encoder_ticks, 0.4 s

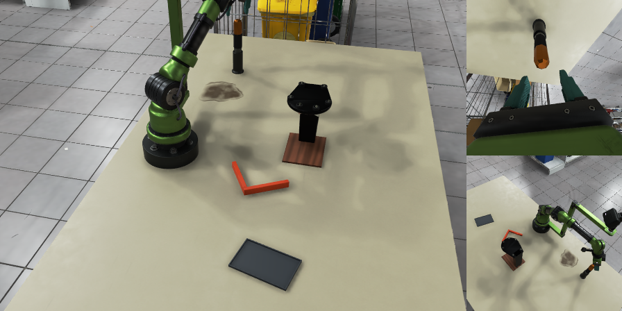R joints -56 42 44 58 -41 82 -52, 77 579 245, -18 33 -93, -88 -47 0, 60. Camera 465 -1109 898, -19 77 -61, 97 23 -1
1413,2532,2543,2708,1582,2980,1452,60

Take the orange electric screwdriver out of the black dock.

1439,2555,2559,2766,1600,2913,1423,53
